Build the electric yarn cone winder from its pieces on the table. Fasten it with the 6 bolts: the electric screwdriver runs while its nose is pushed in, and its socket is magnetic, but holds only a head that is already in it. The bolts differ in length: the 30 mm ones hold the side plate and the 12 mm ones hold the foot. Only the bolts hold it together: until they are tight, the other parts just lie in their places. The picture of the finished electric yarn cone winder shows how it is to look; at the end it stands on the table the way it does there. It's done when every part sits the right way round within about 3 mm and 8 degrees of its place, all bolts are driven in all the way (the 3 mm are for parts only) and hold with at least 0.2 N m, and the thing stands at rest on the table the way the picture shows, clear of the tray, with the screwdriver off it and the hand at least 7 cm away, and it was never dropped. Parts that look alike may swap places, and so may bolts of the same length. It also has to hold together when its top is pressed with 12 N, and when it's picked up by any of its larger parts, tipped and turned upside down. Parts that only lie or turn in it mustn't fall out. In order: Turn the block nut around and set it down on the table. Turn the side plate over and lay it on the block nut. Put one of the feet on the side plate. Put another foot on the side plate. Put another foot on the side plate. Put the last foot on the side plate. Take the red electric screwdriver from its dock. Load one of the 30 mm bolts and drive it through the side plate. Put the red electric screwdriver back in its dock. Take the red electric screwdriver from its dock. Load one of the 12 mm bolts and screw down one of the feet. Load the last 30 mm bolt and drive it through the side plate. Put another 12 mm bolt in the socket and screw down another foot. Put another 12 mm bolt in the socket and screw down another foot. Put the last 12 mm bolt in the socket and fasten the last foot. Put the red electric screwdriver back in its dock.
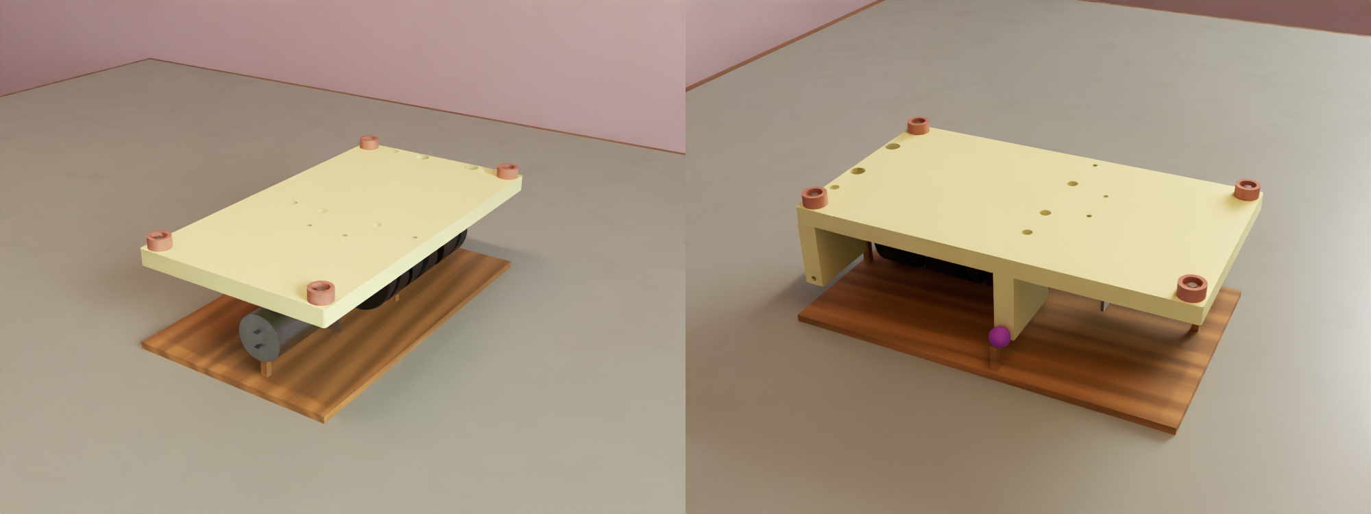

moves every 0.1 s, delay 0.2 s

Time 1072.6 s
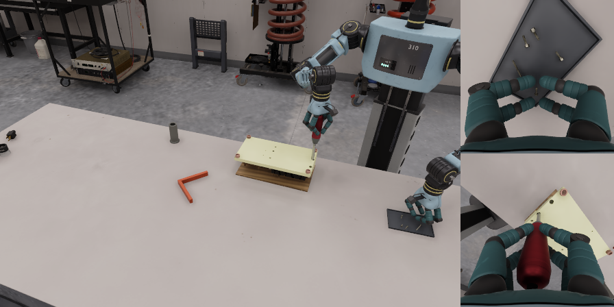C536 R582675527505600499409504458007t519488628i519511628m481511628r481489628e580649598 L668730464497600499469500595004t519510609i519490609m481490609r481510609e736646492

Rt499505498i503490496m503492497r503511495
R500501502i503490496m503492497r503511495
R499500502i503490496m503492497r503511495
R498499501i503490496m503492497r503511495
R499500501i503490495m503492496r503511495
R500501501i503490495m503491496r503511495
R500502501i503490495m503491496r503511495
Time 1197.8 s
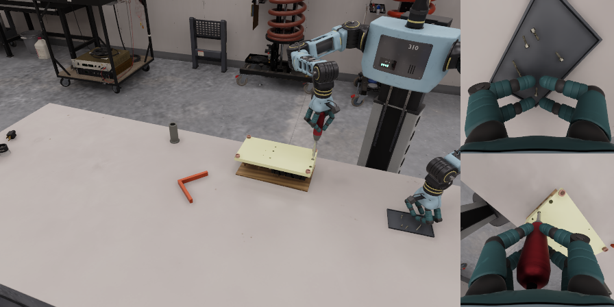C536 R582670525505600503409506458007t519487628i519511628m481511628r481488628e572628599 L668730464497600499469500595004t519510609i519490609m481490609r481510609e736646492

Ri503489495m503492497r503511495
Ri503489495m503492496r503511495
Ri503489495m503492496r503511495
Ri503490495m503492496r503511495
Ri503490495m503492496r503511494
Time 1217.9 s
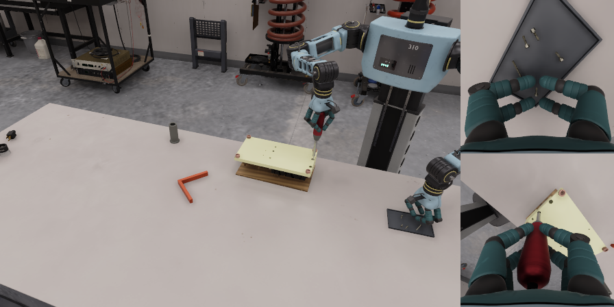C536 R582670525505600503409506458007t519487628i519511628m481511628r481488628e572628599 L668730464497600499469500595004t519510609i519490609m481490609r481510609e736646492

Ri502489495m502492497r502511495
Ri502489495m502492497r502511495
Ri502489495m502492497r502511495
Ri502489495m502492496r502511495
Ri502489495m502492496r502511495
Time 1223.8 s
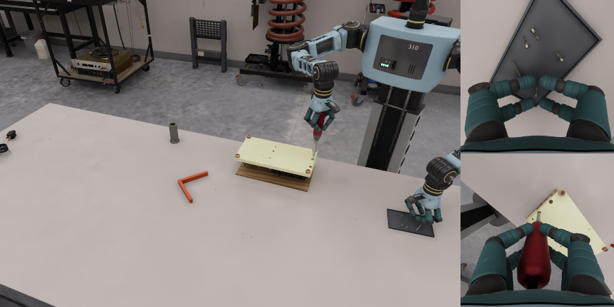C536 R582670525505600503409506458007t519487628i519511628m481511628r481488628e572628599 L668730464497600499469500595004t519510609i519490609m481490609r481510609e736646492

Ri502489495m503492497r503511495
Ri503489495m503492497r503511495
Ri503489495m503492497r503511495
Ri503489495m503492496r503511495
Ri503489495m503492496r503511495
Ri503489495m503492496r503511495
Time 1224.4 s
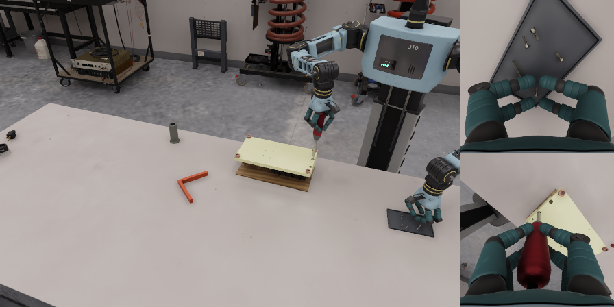C536 R582670525505600503409506458007t519487628i519511628m481511628r481488628e572628599 L668730464497600499469500595004t519510609i519490609m481490609r481510609e736646492

Ri503489495m503492497r503511495
Ri503489495m503492497r503511495
Ri503489495m503492497r503511495
Ri503489495m503492496r503511495
Ri503489495m503492496r503511495
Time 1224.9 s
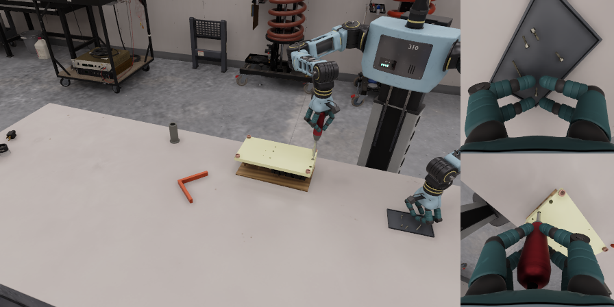C536 R582670525505600503409506458007t519487628i519511628m481511628r481488628e572628599 L668730464497600499469500595004t519510609i519490609m481490609r481510609e736646492

Ri503489495m503492496r503511495
Rt499506497i503489495m503492497r503511495
Ri503489495m503492497r503511495
Ri503489495m503492497r503511495
Rt499505498i503489495m503492496r503511495
Ri503489495m503492496r503511495
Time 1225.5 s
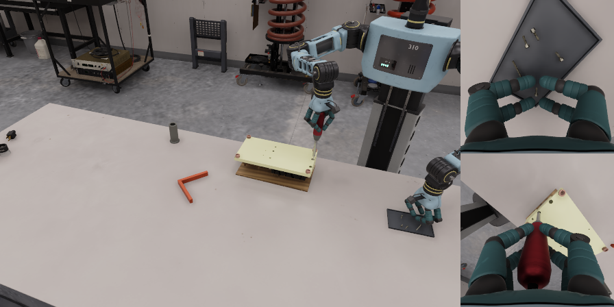C536 R582670525505600503409506458007t519488628i519511628m481511628r481488628e572628599 L668730464497600499469500595004t519510609i519490609m481490609r481510609e736646492

Ri503489495m503492496r503511495
Ri503489495m503492496r503511495
Ri503489495m503492497r503511495
Ri503489495m503492497r503511495
Ri503489495m503492497r503511495
Ri502489495m503492496r503511495
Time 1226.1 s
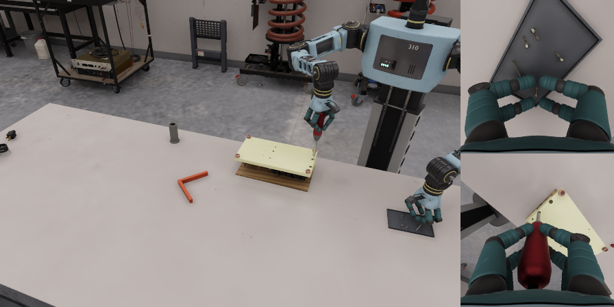C536 R582670525505600503409506458007t518488628i519511628m481511628r481488628e572628599 L668730464497600499469500595004t519510609i519490609m481490609r481510609e736646492

Ri502489495m503492496r503511495
Ri502489495m503492496r503511495
Ri502489495m503492496r503511495
Ri502489495m503492496r503511495
Ri502489495m503492497r503511495
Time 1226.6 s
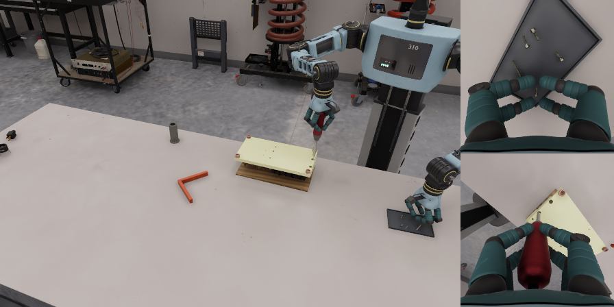C536 R582670525505600503409506458007t518488628i519511628m481511628r481488628e572628599 L668730464497600499469500595004t519510609i519490609m481490609r481510609e736646492

Ri502489495m503492497r502511495
Ri502489495m503492497r502511495
Ri502489495m503492496r502511495
Ri502489495m503492496r502511495
Ri502489495m502492496r502511495
Ri502489495m502492496r502511495
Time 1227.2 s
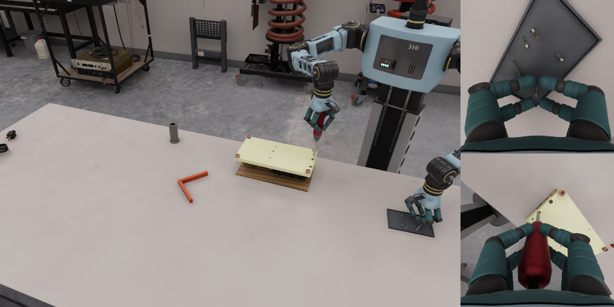C536 R582670525505600503409506458007t518488628i519511628m481511628r481488628e572628599 L668730464497600499469500595004t519510609i519490609m481490609r481510609e736646492

Ri502489495m502492497r502511495
Ri502489495m502492497r502511495
Ri502489495m502492497r502511495
Ri502489495m502492496r502511495
Ri502489495m502492496r502511495
Ri502489495m502492496r502511495
Ri502489495m502492496r502511495
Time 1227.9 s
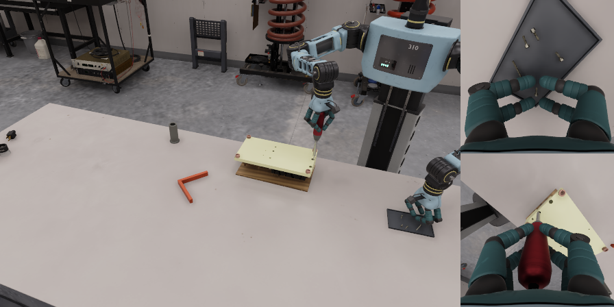C536 R582670525505600503409506458007t518488628i519511628m481511628r481488628e572628599 L668730464497600499469500595004t519510609i519490609m481490609r481510609e736646492

Ri502489495m502492496r502511495
Ri502489495m502492497r502511495
Ri502489495m502492497r502511495
Ri502489495m502492497r502511495
Ri502489495m502492496r502511495
Ri502489495m502492496r502511495
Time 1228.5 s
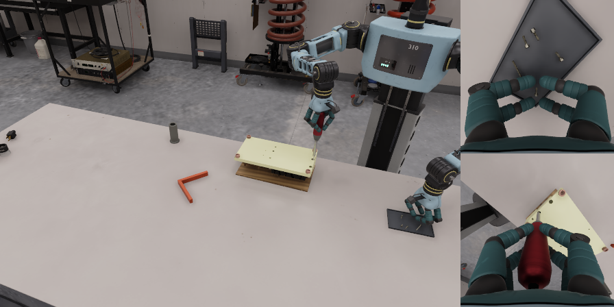C536 R582670525505600503409506458007t518488628i519511628m481511628r481488628e572628599 L668730464497600499469500595004t519510609i519490609m481490609r481510609e736646492

Ri502489495m502492496r502511495
Ri502489495m502492496r502511495
Ri502489495m502492497r502511495
Ri502489495m502492497r502511495
Rt499508496i502485492m502487494r502515492
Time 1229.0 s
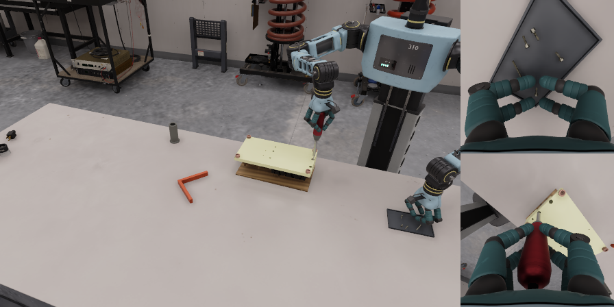C536 R582670525505600503409506458007t518488628i519511628m481511628r481488628e572628599 L668730464497600499469500595004t519510609i519490609m481490609r481510609e736646492

Rt499509496i502484492m502486493r502516492
Ri502484491m502486493r502516491
Ri502484491m502486493r502516492
Ri502484491m502486493r502516492
Ri502484491m502486493r502516492
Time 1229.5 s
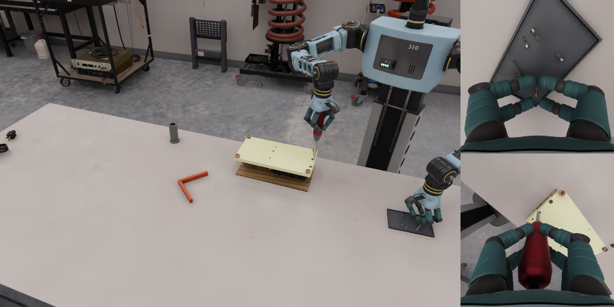C536 R582670525505600503409506458006t518488628i519510627m481510628r481489628e572628599 L668730464497600499469500595004t519510609i519490609m481490609r481510609e736646492

Ri502484492m502486493r502516492
Ri502484492m502486493r502516492
Ri502484492m502486493r502516492
Ri502484492m502486493r502516492
Ri502484491m502486493r502516492
Ri502484491m502486493r502516492
Ri502484492m502486493r502516492
Ri502484492m502486493r502516492
Ri502484492m502486493r502516492
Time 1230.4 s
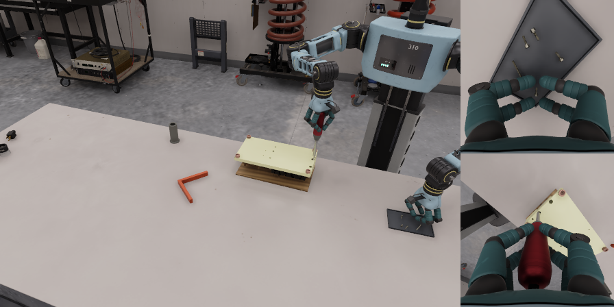C536 R582670525505600503409506458006t518488628i519510627m481510628r481489628e572628599 L668730464497600499469500595004t519510609i519490609m481490609r481510609e736646492

Ri502484492m502486493r502516492
Ri502484492m502486493r502516492
Ri502484492m502486493r502516492
Ri502484492m502486493r502516492
Ri502484492m502486493r502516492
Ri502484492m502486493r502516492
Ri502484492m502486493r502516492
Ri502484492m502486493r502516492
Ri502484492m502486493r502516492
Ri502484492m502486493r502516492
Ri502484492m502486493r502516492
Ri502484492m502486493r502516492
Ri502484492m502486493r502516492
Ri502484492m502486493r502516492
Ri502484492m502486493r502516492
Ri502484492m502486493r502516492
Ri502484492m502486493r502516492
Ri502484492m502486493r502516492
Ri502484492m502486493r502516492
Ri502484492m502486493r502516492
Ri502484492m502486493r502516492
Ri502484492m502486493r502516492
Ri502484492m502486493r502516492
Ri502484492m502486493r502516492
Ri502484491m502486493r502516492
Ri502484491m502486493r502516492
Ri502484492m502486493r502516492
Ri502484492m502486493r502516492
Ri502484492m502486493r502516492
Ri502484492m502486493r502516492
Ri502484492m502486493r502516492
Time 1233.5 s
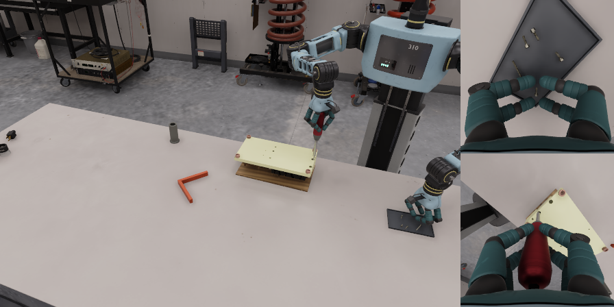C536 R582670525505600503409506458006t518488628i519510627m481510628r481489628e572628599 L668730464497600499469500595004t519510609i519490609m481490609r481510609e736646492

Rt499508497i502484492m502486493r502516492
Ri502484492m502486493r502516492
Ri502484492m502486493r502516492
Ri502484492m502486493r502516493
Ri502484492m502486493r502516493
Ri502484492m502486493r502516492
Ri502484492m502486493r502516492
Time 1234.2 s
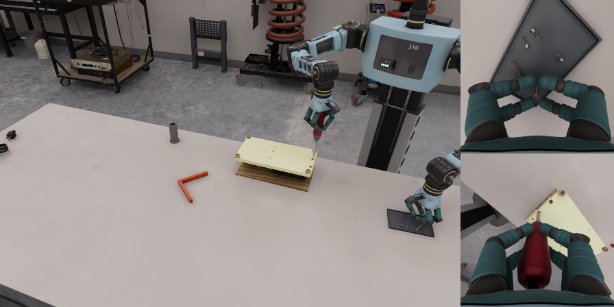C536 R582670525505600503409506458006t518488628i519510627m481510628r481489628e572628599 L668730464497600499469500595004t519510609i519490609m481490609r481510609e736646492

Ri502484492m502486493r502516492
Ri502484492m502486493r502516492
Ri502484492m502486493r502516492
Ri502484492m502486493r502516492
Ri502484492m502486493r502516492
Ri502484492m502486493r502516492
Ri502484492m502486493r502516492
Ri502484492m502486493r502516492
Ri502484492m502486493r502516492
Ri502484492m502486493r502516492
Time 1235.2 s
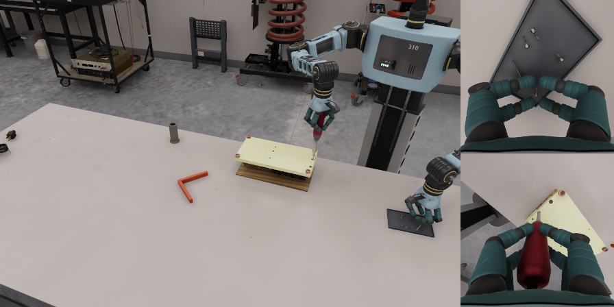C536 R582670525505600503409506458006t518488628i519510627m481510628r481489628e572628599 L668730464497600499469500595004t519510609i519490609m481490609r481510609e736646492

Ri502484492m502486493r502516492
Ri502484492m502486493r502516492
Ri502484492m502486493r502516492
Ri502484492m502486493r502516492
Ri502484492m502486493r502516492
Ri502484492m502486493r502516492
Ri502484492m502486493r502516491
Ri502484492m502486493r502516491
Ri502484492m502486493r502516491
Ri502484492m502486493r502516492
Ri502484492m502486493r502516492
